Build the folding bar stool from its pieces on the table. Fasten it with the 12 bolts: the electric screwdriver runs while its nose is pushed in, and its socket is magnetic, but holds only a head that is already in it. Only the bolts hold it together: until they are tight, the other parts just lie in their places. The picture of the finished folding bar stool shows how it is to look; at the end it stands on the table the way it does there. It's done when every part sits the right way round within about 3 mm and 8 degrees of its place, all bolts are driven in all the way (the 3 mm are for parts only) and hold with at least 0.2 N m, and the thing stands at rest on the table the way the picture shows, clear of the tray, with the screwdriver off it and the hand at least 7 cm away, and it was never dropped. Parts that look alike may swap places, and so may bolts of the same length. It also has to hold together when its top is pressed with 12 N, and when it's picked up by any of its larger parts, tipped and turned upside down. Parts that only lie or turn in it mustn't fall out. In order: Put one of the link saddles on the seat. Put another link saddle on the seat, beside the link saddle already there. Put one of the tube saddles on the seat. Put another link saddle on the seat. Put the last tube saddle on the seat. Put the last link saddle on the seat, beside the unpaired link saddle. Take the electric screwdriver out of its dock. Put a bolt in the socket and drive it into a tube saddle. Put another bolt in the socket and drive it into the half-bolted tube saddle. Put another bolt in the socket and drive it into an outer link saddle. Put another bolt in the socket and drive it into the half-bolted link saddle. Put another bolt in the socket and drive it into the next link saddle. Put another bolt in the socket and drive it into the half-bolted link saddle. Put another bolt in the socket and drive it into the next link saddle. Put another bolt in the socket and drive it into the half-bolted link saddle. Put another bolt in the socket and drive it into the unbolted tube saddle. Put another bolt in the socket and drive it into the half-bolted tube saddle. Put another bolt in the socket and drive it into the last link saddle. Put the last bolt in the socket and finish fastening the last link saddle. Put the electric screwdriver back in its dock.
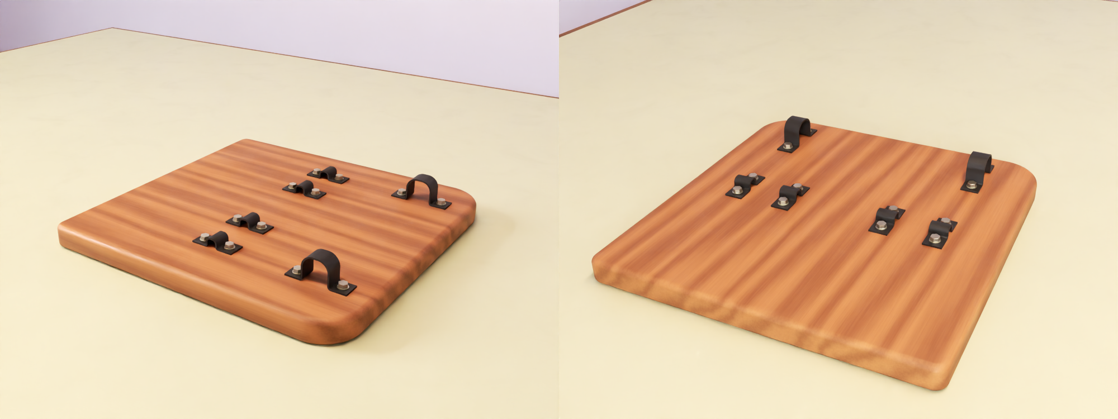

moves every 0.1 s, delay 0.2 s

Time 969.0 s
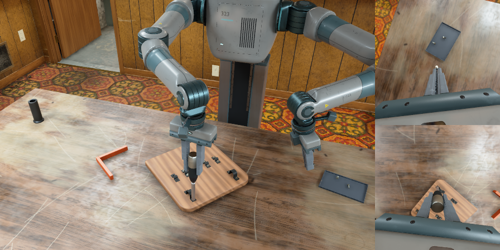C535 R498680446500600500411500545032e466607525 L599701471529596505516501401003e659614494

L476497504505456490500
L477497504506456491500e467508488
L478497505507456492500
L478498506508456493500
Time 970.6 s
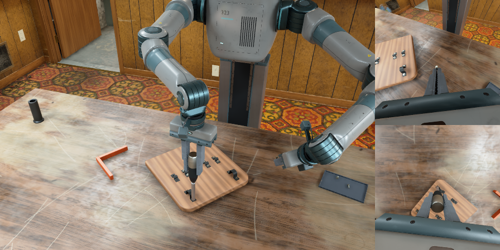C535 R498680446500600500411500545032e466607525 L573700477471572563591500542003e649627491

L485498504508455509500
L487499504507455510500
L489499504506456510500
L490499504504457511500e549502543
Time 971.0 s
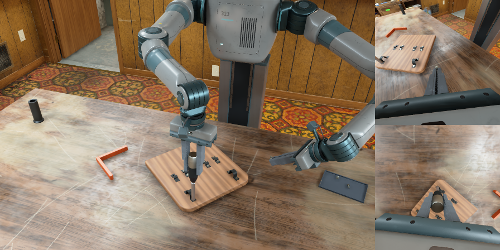C535 R498680446500600500411500545032e466607525 L569700478444564552567500574003e665629500

L491498503503461510500
L493498503502468508500
L494499502501477506500
hold
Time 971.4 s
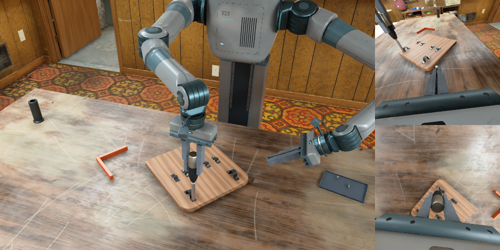C535 R498680446500600500411500545032e466607525 L565700479418554520524499597003e681630513

L496499501
L498499501
hold
hold
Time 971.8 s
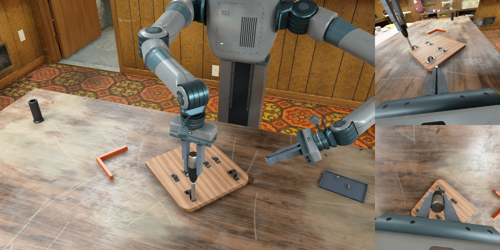C535 R498680446500600500411500545032e466607525 L564700479414551508509499600003e686630518

hold
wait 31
R499502502
R499499502
R499493502
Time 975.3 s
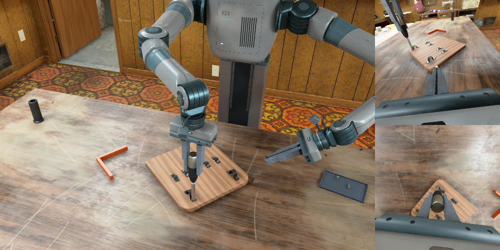C535 R498680446500600500411500545032e466607525 L564700479414551508509499600003e686630518

R500486503
R500479503
R500470503
R500466503
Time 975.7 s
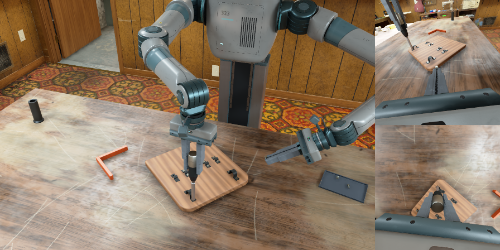C535 R498679446500600500411500545032e466607525 L564700479414551508509499600003e686630518

R499471502
R499479501
R499488501
hold
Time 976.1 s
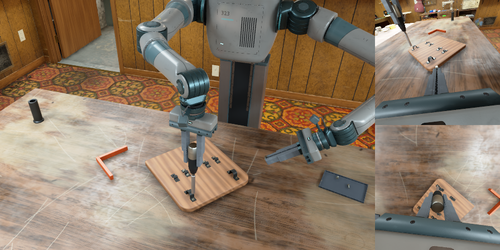C535 R498671446500600500411500545032e465602525 L564700479414551508509499600003e686630518

hold
hold
hold
R500498502
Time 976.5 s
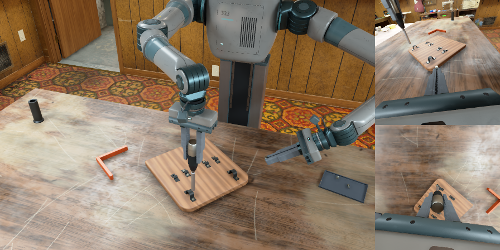C535 R498668446500600500411500545032e466600525 L564700479414551508509499600003e686630518

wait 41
R506496506500501500500
R515493512500502500500
R530490519500504500500
R543487526500506500500
R554485530500508500500
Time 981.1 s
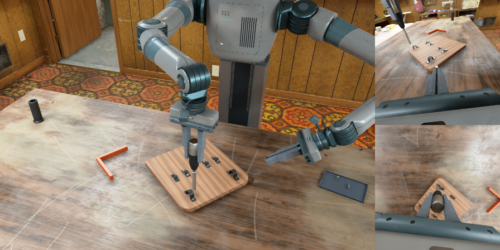C535 R499668446500600500411500545032e466600525 L564700479414551508509499600003e686630518

R560484532500509500500
R562483533500510500500
R562483534500510499500
R561483535500510499500
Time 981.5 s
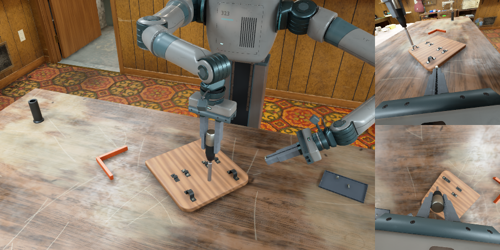C535 R514664454499600500415500552032e467597525 L564700479414551508509499600003e686630518

R560484535501510499500
R560484535501510500500
R561485534501510500500
R559487533500510500500
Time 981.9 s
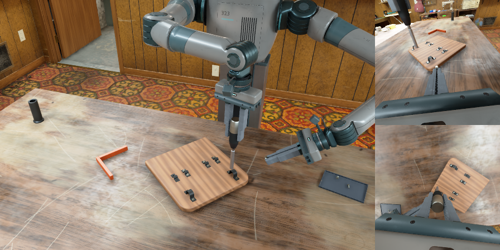C535 R533660463500600500420500561032e472594524 L564700479414551508509499600003e686630518

R555489532500510500500
R547495528500508499500
R538501523500507499500
R527506517
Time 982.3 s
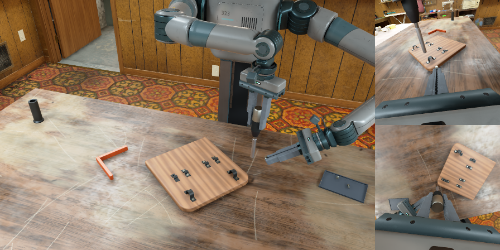C535 R551656473499600500427499569032e482591523 L564700479414551508509499600003e686630518

R518508512
R510506507
hold
hold
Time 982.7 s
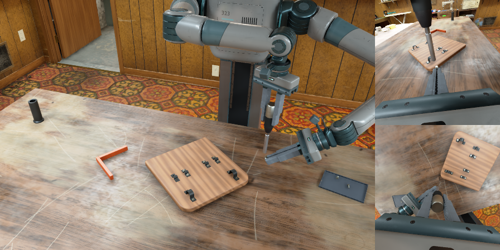C535 R561657478500600500432500573032e488591522 L564700479414551508509499600003e686630518

hold
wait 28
R500500502
R499504501
R499508501
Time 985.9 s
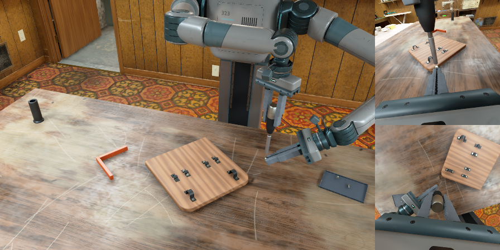C535 R563659479500600500432500573032e489592522 L564700479414551508509499600003e686630518

R499509501
R499507501 L499498501
R500504502
hold
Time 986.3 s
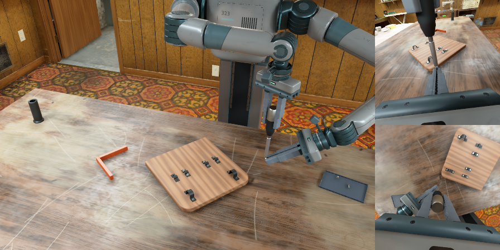C535 R563661479500600500432500573032e489593522 L564700479414551508509499600003e686630518

R500500502
hold
R499500502
hold
R499501502
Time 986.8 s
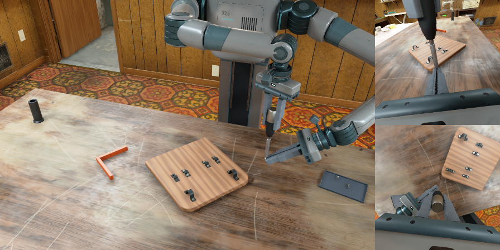C535 R563662479500600501432500573032e489594522 L564700479414551508509499600003e686630518

R499501502500499500500
R500500501500496500500
R500500501500494500500
R500500502500491500500
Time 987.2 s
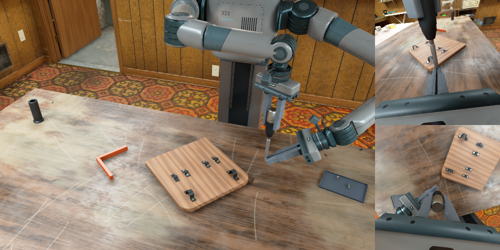C535 R563662479500600500431500573032e489594522 L564700479414551508509499600003e686630518

R499500502500491500500
hold
hold
hold
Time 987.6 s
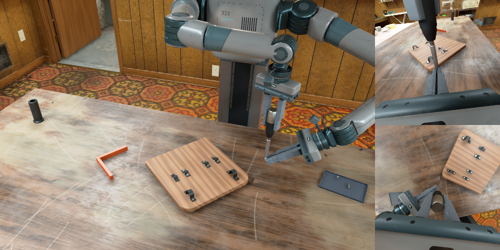C535 R563663479500600500426500567032e489594522 L564700479414551508509499600003e686630518

hold
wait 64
L500499501500500500514
L500499501500500500506
hold
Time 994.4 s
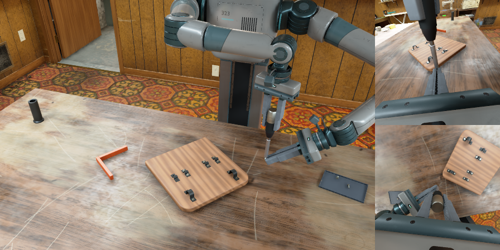C535 R563663479500600500424500565032e489594522 L564700479414551508509499600003e686630518

hold
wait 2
R499494501
R496484500
R486477496
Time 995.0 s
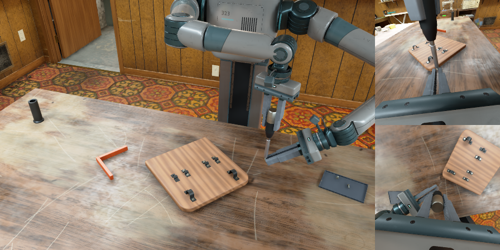C535 R563663479500600501424499565032e489594522 L564700479414551508509499600007e686630518

R466479489
R447487483 L502498502
R434496479 L508498501
R428502477 L517499500500500499500
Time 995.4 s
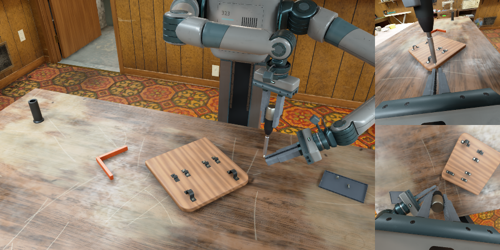C535 R560658478500600501424499565032e487592522 L564700479414551508509499600007e686630518

R427505476 L529499497500503497500
R427507476 L539500495499508494500
R428507476 L546501493498516488500
R428507476 L550502491496523482500
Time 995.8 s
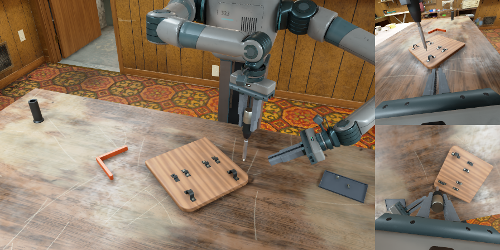C535 R542658472500600501424500565032e473592524 L567700479414551508509499600007e688629520

R428507474 L552503489494529477500
R429508474 L555503486491533474500e478483472
R432508475 L556504484488535473500
R439510478 L556504483486536473500
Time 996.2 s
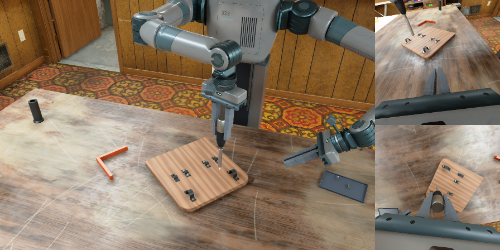C535 R518661463500600501424500565032e461595527 L582701476426563522528500596007e687626518

R451514484 L555504483484536474500
R463516489 L554503483482536476500
R476516494 L554502484479536478500
R486512497 L553502484477536480500e500485497
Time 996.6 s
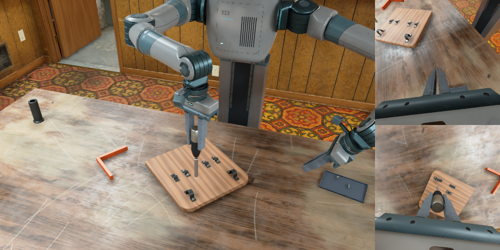C535 R499664456500600501424500566032e455597529 L598702471455583533560501580007e682621511

R493507500 L552503485475536482500
L551505485474536485500
L549506487473536487500
L543509488473536490500
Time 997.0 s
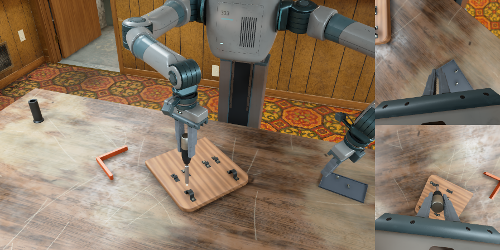C535 R493669454500600501424499565032e453600530 L615704466485596524585501552007e681616510

L535512491472536493500
L526514494472534496500
L518515496474532498500
L512513498477527500500
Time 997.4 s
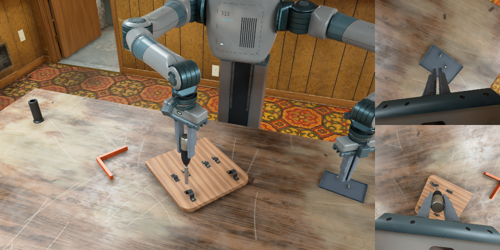C535 R493670454500600501424500565032e453600530 L627706462499600502598500522007e689615518

L507509500484520500500
L504506501490512501500
hold
hold
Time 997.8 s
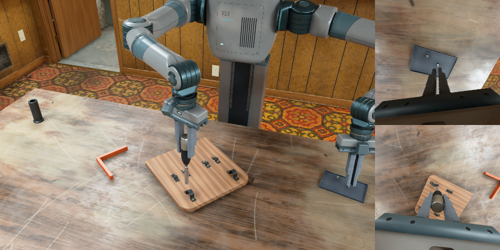C535 R493670454500600501424500566032e453601530 L633711460498597476599500489007e697615528

L500499501499501500500
hold
hold
hold
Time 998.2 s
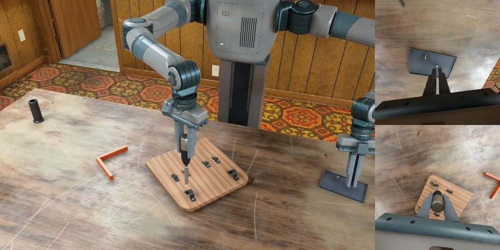C535 R493670454500600501424499566032e453601530 L634712460495595470598500481007e698615530

hold
hold
hold
hold
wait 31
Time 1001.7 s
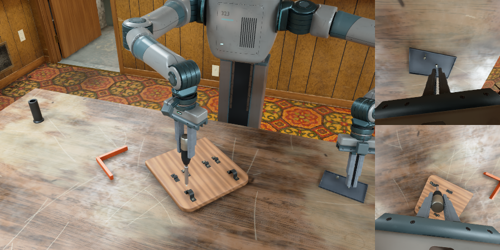C535 R493670454500600501424500565032e453601530 L634712460495595470598499481007e698615530

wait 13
R499501501 L499500501
R499507501 L499504500
R499512501 L499507500
R500514501 L499508500
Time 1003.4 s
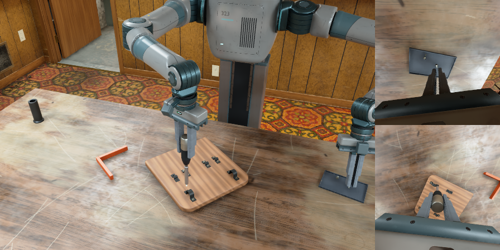C535 R493670454500600501424500566032e453601530 L634712460495595470598499481007e698615530

R500513501 L499507501
R500510502 L499506501
R499507502
R499504502 L499502501
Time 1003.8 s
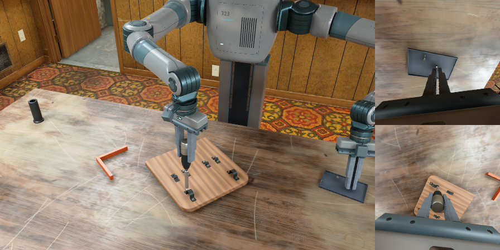C535 R493674454500600501424500565032e453603530 L634715459495595470598499481007e698616529

R499502502
hold
R499500501
hold
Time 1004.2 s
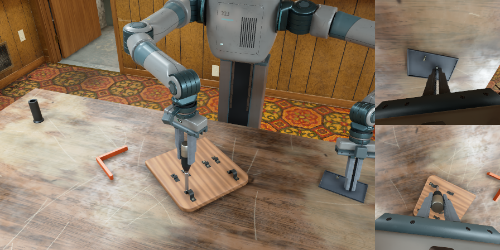C535 R493676454500600501424500565032e453604530 L634716459495595470598499481007e697616529

L500499501500500500493
R500499502
hold
hold
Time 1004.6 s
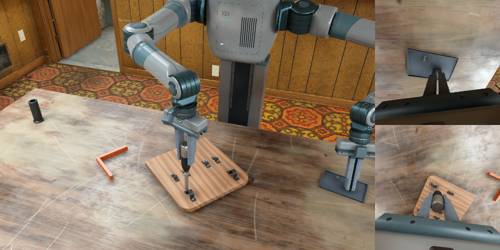C535 R493677454500600501424499565032e453605530 L634716459495595470598499481002e697616529

hold
R500499501
hold
hold
hold
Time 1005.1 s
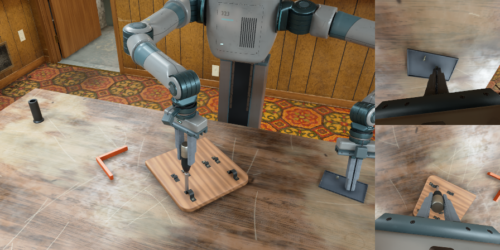C535 R493677454500600501424500566032e453605530 L634716459495595470598499481003e697616529

R499498502
hold
hold
hold
hold
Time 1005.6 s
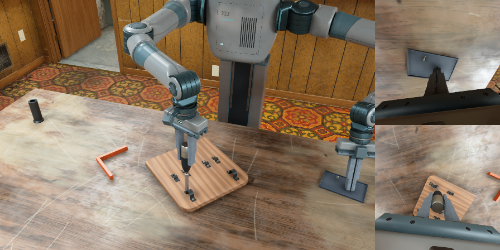C535 R493677454500600501424500565032e453605530 L634716459495595470598500481003e697616529

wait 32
R500499501
R500501501
hold
R500501502
R500500502
hold
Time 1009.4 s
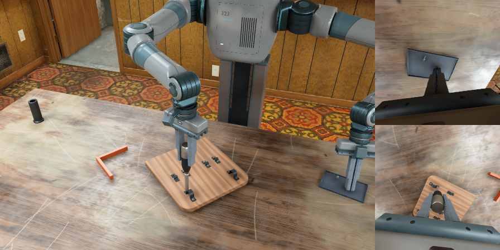C535 R493678454500600501424499565032e454605529 L634716459495595470598500481003e697616529

R499499502
R499499502
R499500502
hold
hold
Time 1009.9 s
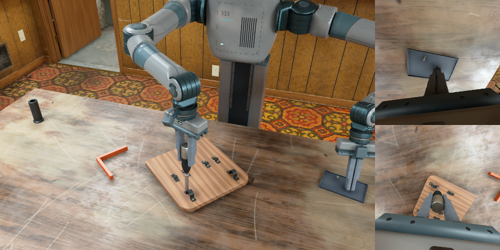C535 R493678454500600501424500566032e453605530 L634716459495595470598500481003e697616529

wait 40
R500500502 L500495502
R499502502 L500487502
R499503502 L497476502501499500500
R499505502 L492465502503496499500
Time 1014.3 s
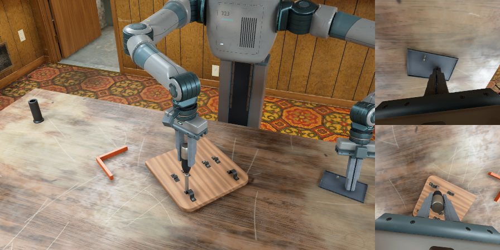C535 R493678454500600500424500566032e453605530 L634716459495595470598499481003e697616529

R499506501 L483463503507491499500e490491484
L471467506514483499500
R499505501 L461477511520476499500
L453486514525470500500
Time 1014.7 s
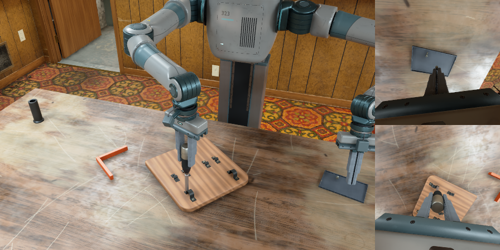C535 R493679454500600500424500565032e453606530 L633708460496596472599500485003e698614529

R499505501 L449491516527467502500
L447493516528465505500e456505455
R499505502 L446495518528465508500
L445495518527465511500
